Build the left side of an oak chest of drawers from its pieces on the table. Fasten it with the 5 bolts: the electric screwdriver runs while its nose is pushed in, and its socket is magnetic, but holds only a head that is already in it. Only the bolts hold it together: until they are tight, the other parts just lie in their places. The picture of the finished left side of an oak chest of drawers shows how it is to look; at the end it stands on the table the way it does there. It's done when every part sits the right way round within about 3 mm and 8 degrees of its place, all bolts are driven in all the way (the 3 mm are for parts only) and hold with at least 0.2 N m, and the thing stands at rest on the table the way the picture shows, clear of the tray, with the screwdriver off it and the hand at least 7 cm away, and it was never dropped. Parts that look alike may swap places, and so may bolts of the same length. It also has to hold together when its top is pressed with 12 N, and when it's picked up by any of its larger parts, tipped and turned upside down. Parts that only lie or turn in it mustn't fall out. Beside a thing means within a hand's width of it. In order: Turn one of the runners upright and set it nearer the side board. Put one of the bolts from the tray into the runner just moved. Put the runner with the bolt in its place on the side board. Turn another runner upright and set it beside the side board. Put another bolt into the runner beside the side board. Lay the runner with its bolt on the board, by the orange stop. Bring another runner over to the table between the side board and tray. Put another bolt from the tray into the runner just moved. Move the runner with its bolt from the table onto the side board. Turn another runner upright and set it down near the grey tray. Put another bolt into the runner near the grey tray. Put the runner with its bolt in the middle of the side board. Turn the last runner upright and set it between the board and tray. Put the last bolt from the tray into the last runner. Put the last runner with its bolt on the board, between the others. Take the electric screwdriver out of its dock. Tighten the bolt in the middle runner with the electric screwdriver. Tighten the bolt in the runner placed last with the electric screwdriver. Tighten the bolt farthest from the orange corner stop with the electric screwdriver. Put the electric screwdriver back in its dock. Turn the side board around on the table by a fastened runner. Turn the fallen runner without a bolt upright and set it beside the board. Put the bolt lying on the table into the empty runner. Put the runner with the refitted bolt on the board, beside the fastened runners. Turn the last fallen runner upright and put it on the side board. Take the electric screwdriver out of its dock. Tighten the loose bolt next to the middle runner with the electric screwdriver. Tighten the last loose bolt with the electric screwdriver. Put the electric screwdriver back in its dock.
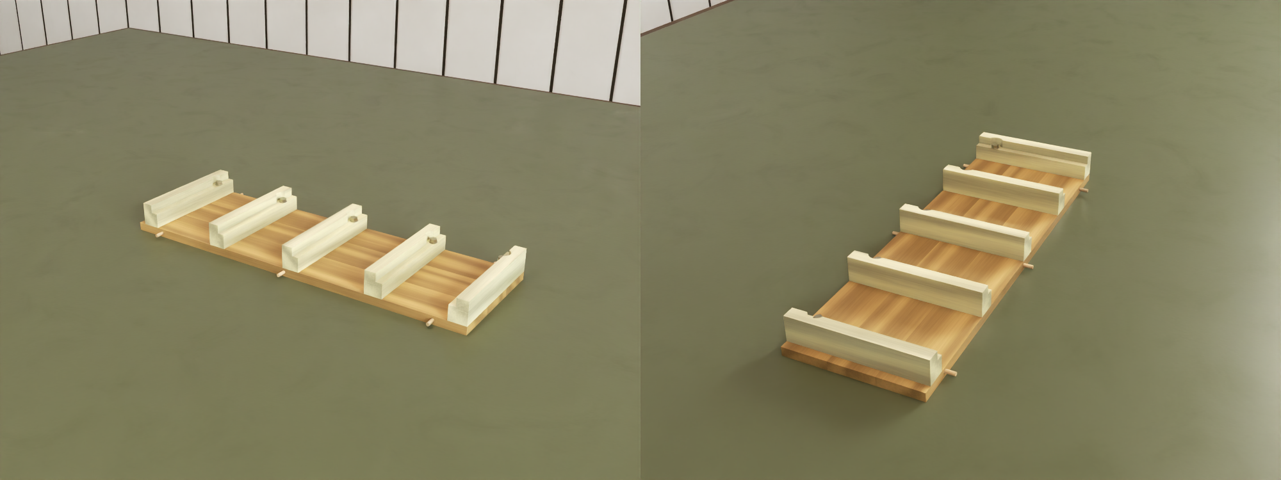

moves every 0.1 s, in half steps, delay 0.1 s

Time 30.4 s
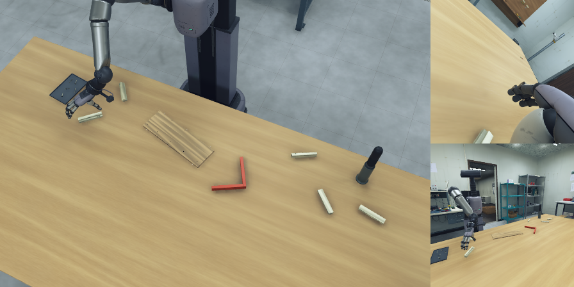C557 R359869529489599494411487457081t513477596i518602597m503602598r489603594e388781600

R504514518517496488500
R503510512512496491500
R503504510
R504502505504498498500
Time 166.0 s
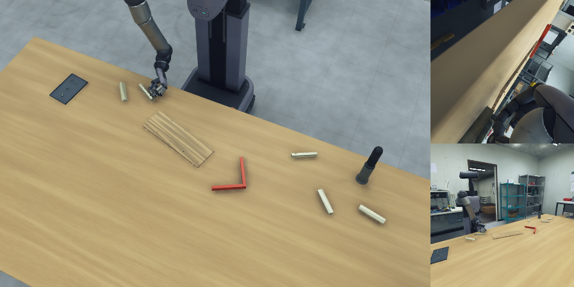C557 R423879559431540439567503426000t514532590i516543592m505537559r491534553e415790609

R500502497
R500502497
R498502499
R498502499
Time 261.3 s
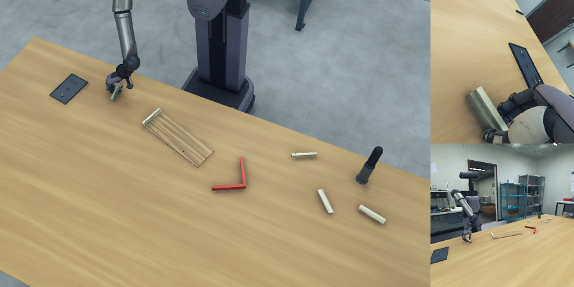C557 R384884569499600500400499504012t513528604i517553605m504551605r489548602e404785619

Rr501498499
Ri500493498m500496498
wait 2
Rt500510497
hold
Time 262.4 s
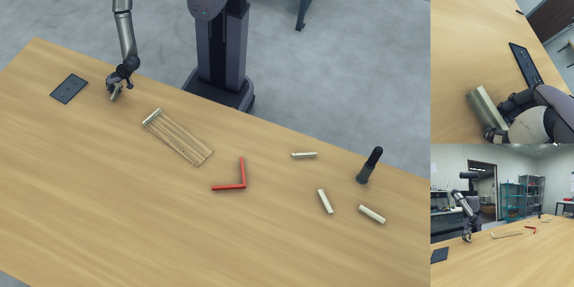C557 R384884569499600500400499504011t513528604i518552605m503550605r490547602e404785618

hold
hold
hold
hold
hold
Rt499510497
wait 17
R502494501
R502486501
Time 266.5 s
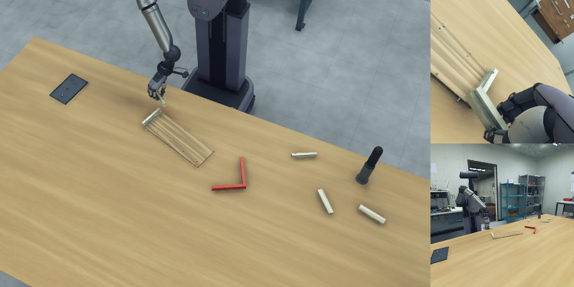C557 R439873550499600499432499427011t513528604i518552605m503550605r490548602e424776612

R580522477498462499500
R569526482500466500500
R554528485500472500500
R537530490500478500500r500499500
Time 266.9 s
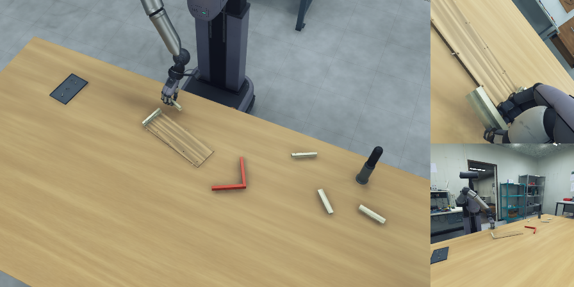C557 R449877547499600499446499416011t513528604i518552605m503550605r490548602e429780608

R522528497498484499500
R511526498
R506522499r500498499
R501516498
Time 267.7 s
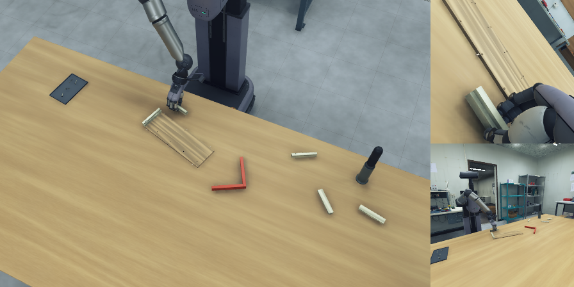C557 R451883546500600498452498413011t513528605i518552605m504550605r489548602e430784606

R499500502t500499500i500501500m500501500r500501500
Rt500498500i501502500m500503500r500503500
Rt500497500i500504500m500504500r500505500
Rt500493500i500507500m500507500r500509500
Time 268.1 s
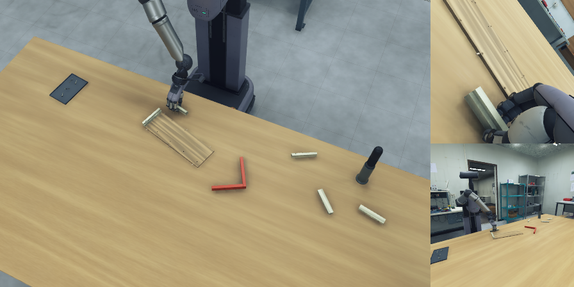C557 R451883546500600498452498413016t513525605i518555605m504553605r489550602e430784606

Rt500493500m500507500r500509500
Ri500503500r500508500
Rm500503500
hold
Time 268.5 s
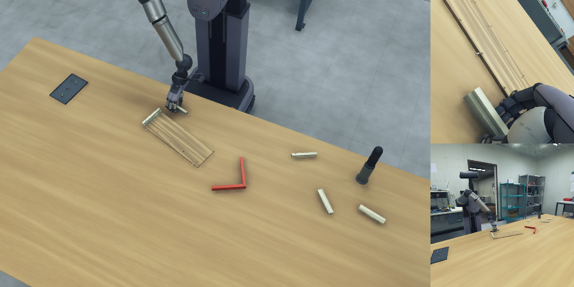C557 R451883546500600498452498413028t513519605i518560605m504560605r489560602e430784606

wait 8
R502494501
R502490501
R502480501
R502470501
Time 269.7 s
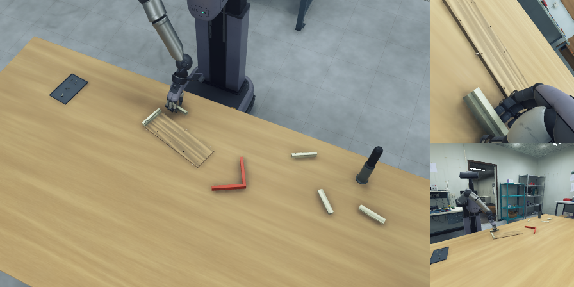C557 R451882546500600498452498413029t512519605i518560605m503560605r489561602e430783606

R502462501
R503456500
R503468502
hold
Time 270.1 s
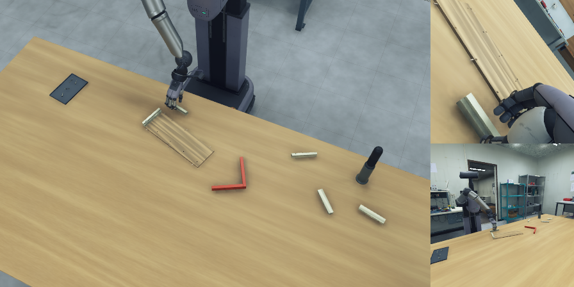C557 R451876546500600498452498413029t513519605i518560605m503560605r489561602e429779608

R502492501
hold
hold
hold
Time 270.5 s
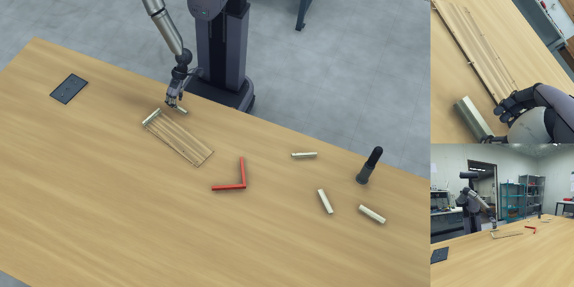C557 R451875546500600498452498413029t512519605i518560605m503560605r489561602e429779609

hold
Rt500499500i499502501m500499499
R502500501t500492501i499510502m500490494r501494498
Rt500482501i497520501m501482481r501481487
Rt500475499i496524498m501479466r502474470
Rt500478498i496519497m501487466r502481462
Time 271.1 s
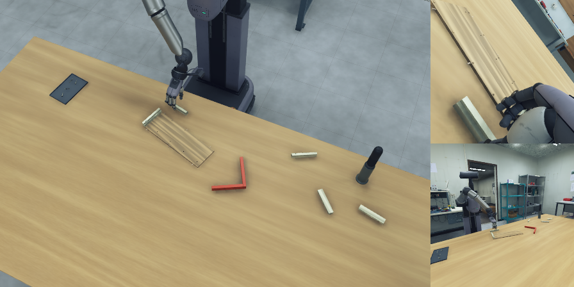C557 R451875546500600498452498413045t512503606i515579607m504542586r490542588e429779609

Ri498510497r501492471
Ri499504499m501500490r501498485
Rm500500496r500499494
Rr500500495
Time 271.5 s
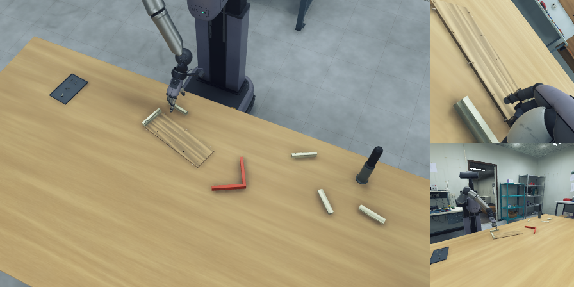C557 R451875546500600498452498413061t512490603i513589604m505537563r492533559e429779609

hold
hold
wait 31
R496494502500502500500t500507501i499494502
R485486506498508499500t501513497i500489497
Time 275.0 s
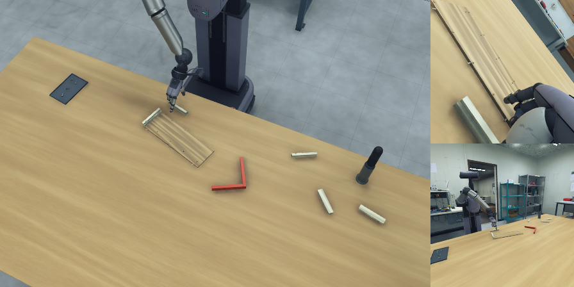C557 R451875546500600498451498413059t512491603i513588604m505537562r492534555e429779609

R469478512500516497500t500516491i500488495
R447476520498522496500t500513487i500488487
R424478528496528495500t500510490i500490489
R402482534495532494500t501511494i501490492
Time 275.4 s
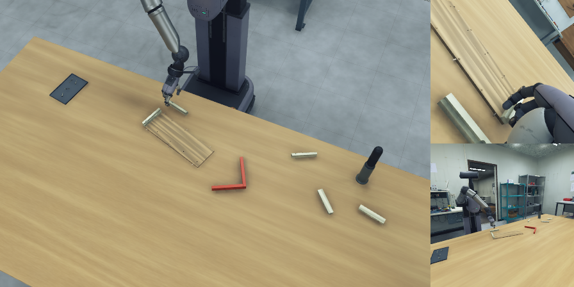C557 R444872549502600497442498418032t513509593i513570594m505537562r492534555e425776612

R384486538495536494500t501511498i501490497
R376492542495536494500t501513499i501490499
R371498546495538494500t501509500i501488500
R370500547494538495500i501493501
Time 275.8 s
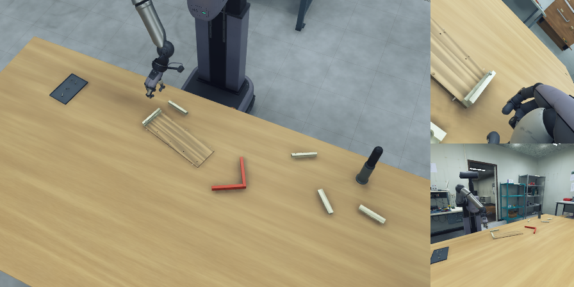C557 R425870556505600493427499432012t514523591i514558591m505537562r492534555e415773619

R368500546495538496500i501495500
R368502549495536496500t500502500i500498500
R368504549495536496500t500497499i501495498
R370508550492536497500t500504497i502489496m500500498r500500498
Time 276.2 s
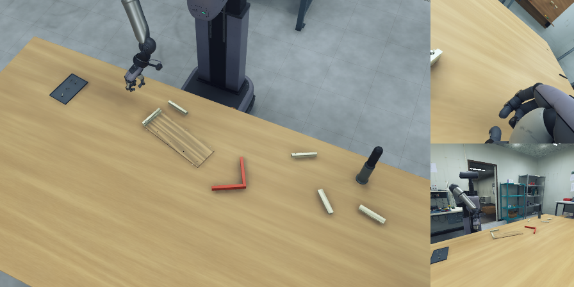C557 R403871563505599489414499448007t515525591i515552591m505537562r492534555e404772628

R370508550492536497500t501510494i503485492m500500497
R371508549491536498500t501513494i502488493r500500497
R371508549493536500500t500498503i499508504m500500502r500500502
R371510549493536500500t499497502i498510505m500500502
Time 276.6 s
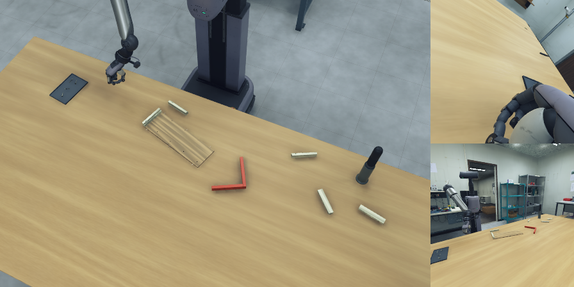C557 R382872571504598483406498467000t515532587i517542587m505537560r492534553e396774636

R371512549493536500500t499496503
R371512549493536500500m500500501e459528542
R374512548493536500500t500499501
R377516548493536500500m500500501
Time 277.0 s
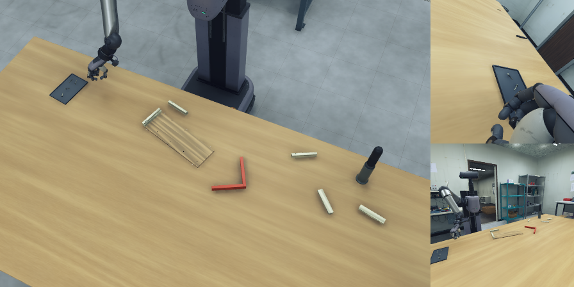C557 R361875578501598479401498486004t514528590i515551591m505537562r492534556e390778643

R382518544493534500500
R391518539492532501500
R402518534492530501500
R416516529493528502500
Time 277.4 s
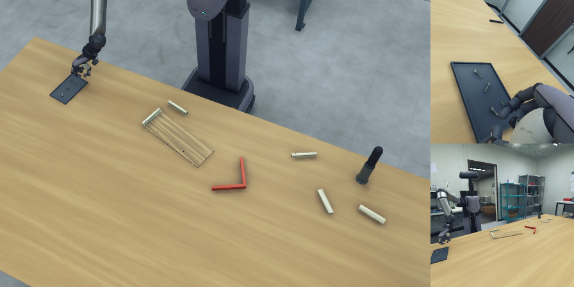C557 R343878585497597474400499505004t514528590i515551591m505537562r492534556e385784646

R431518526494526501500
R448518519496522502500
R465514514496518502500
hold
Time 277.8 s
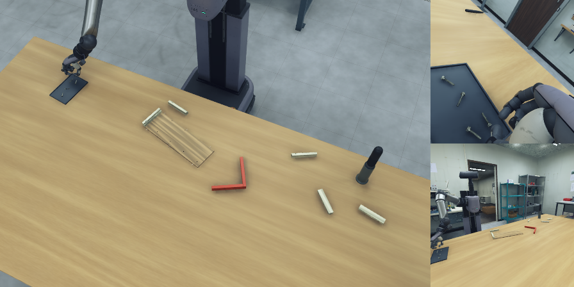C557 R333881588494596472402499518004t514528590i515551591m505537562r492534556e384788645

R492504504499506502500
hold
hold
hold
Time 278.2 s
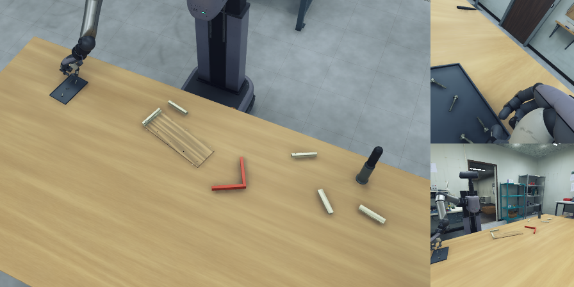C557 R332882589492596472402498521004t514528590i515551591m505537562r492534556e384789645

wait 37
Rt500499500i500501500
R502500494
R502506487
R502514481
R503520482
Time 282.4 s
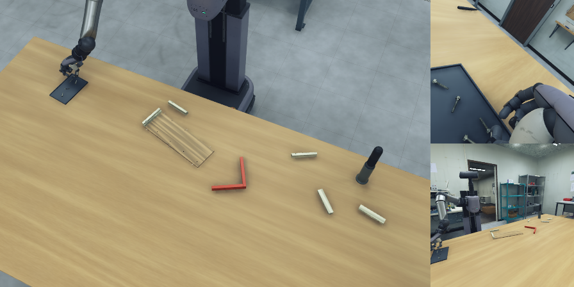C557 R332883587492596472402498521005t514527590i515552591m505537562r492534556e384790643

R502520487
R502516494
R501510498
hold
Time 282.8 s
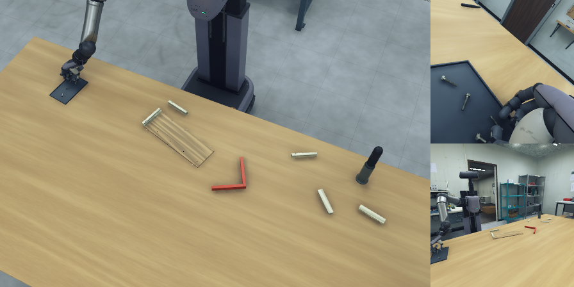C557 R332886585492596472402498521005t514527590i515552591m505537562r492534556e384793641

hold
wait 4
R503500500
R503502500
R503504500498500499500
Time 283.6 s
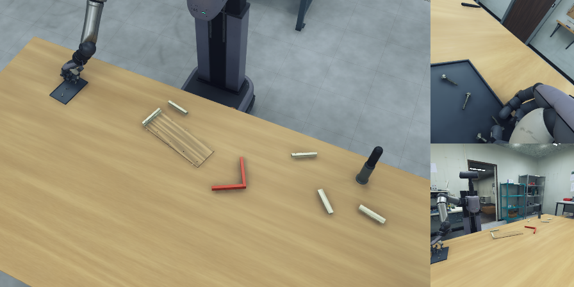C557 R332887585492596472402498521005t514527590i515552591m505537562r492534556e384793640

hold
R502504501
R502498501500500500500
hold
Ri499500501
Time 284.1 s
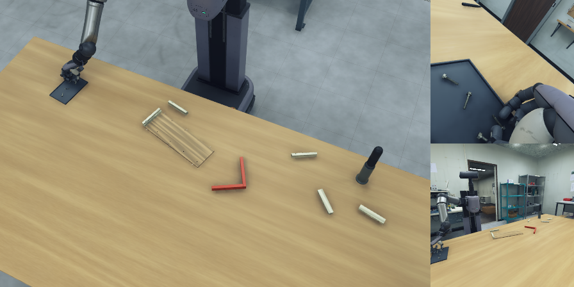C557 R332887585493596471402499521005t514527590i515552591m505537562r492534556e384793640

hold
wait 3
Rt500505500i500495500
Ri501495500
Ri501494499
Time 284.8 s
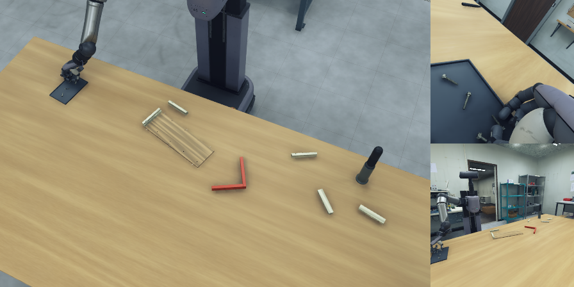C557 R331887585493596472402499521001t514530590i515549592m505537562r492534556e384793640

Rt500503500i501494499
Ri500495499
Rt500502500i500496500
Rt500503500
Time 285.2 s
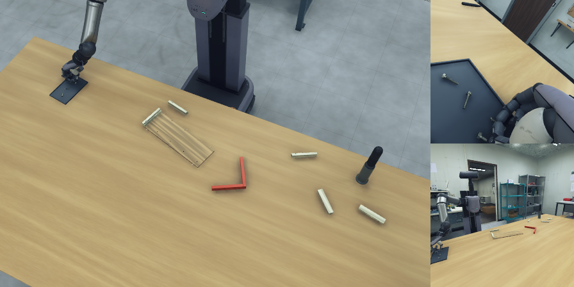C557 R332887585493596472402499521000t514532590i516544592m505537562r492534556e384793640

Rt500500499i500499500
Ri500499499m500500499r500500499
Rt500501499i500497498m500500498r500500498
hold
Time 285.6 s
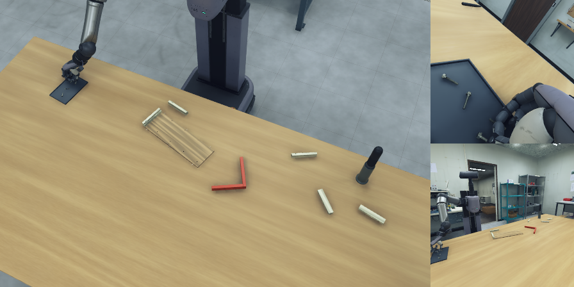C557 R332887585493596472402499521000t514532590i516543592m505537561r492534555e384793640

Ri500498499m500500498r500500498
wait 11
Rt501502500
R503490500
R503480500
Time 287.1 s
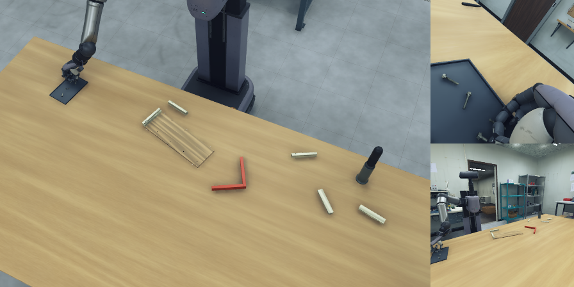C557 R332887585493596472402499521000t515532591i516543592m505537559r492534553e384793641

R506468499503494500500
R512462497507484498500
R525460494512470497500
R541462488518456496500
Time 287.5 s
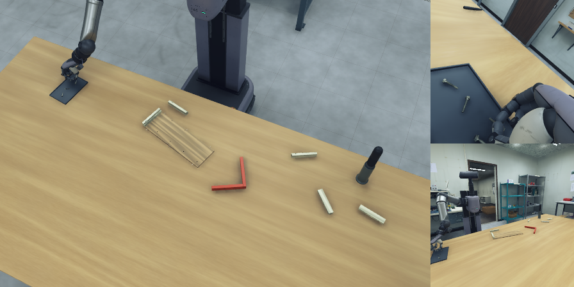C557 R333882585496597474401499513000t515532591i516543592m505537559r492534553e384790643

R559466482522446497500
R574470475525440496500
R583474472528438499500
R590478470529436502500
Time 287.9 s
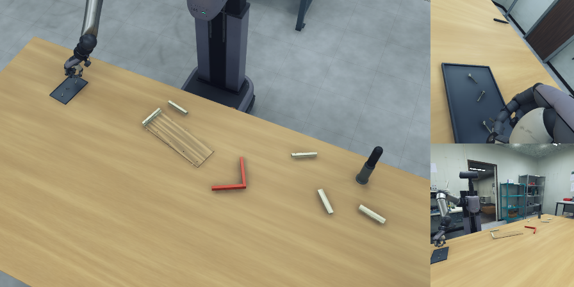C557 R342877582503599485401501486000t515532591i516543592m505537559r492534553e386784644

R594480471529436504500t500501499
R597480470528436506500
R599482471526436509500
R602484471524436511500
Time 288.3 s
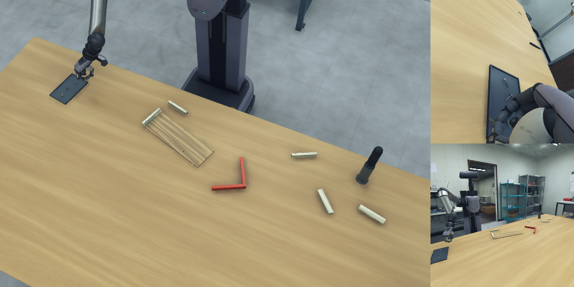C557 R356874578502600503412503452000t515532591i516543592m505537559r492534553e390779642

R604488471525436514500
R606490469524436515500
R606490469522436517500
R607488470521436518500
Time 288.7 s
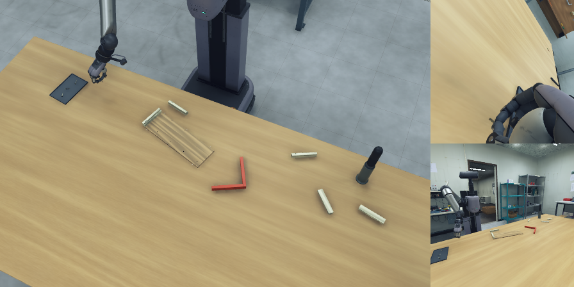C557 R371871573491598515434506425000t515532591i516543592m505537559r492534553e396774636

R609488471519436522500
R610488473516436522500
R612490474514436525500
R612490474512434524500
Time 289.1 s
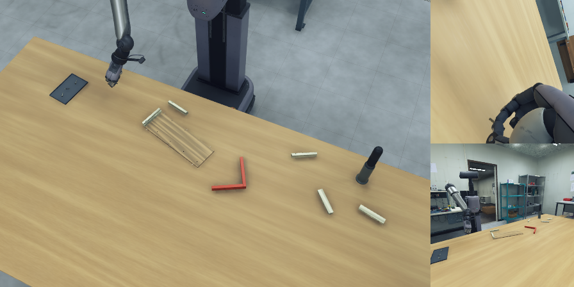C557 R390869567470594519469509405000t515532591i516543592m505537559r492534553e405770630

R612492474508434526500t499502499
R609492474507436528500e550490470
R605494476504436528500
R604494478502436527500
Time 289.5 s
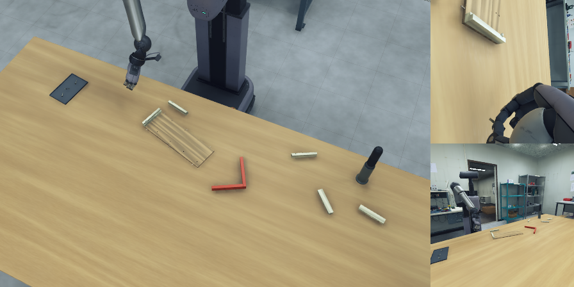C557 R405868563453588510499511401000t514532590i516543592m505537559r492534553e413768625

R604496478500436527500
R602496477497436528500
R601496478492436527500
R600496477491436526500e527508478
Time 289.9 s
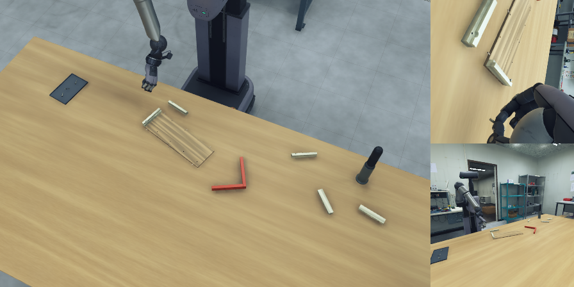C557 R423866557439578487536513408000t514532590i516543592m505537559r492534553e421767620

R594498481489436524500
R590500483488438523500
R581502485486442522500
R570502490486446519500
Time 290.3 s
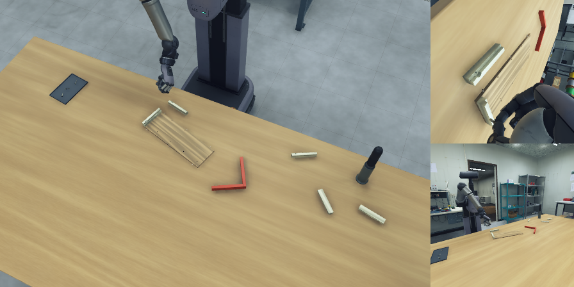C557 R436866553437569464561515422000t514532590i516543592m505537559r492534553e425769617

R553504492486454515500t501501500
R541506496489460512500
R528506496491468508500e480520493
R518506499492474507500
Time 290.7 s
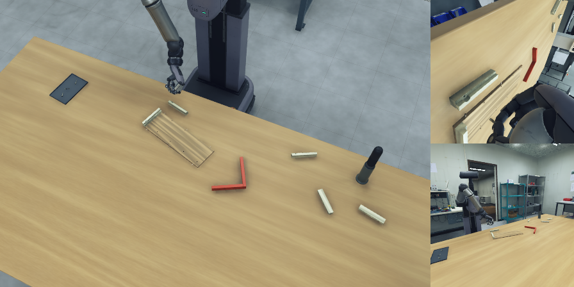C557 R445866551444560443578516440000t515532591i516543592m505537559r492534553e424772615

R510504500494484505500
R506502499496490502500t500502499
R503500500
hold
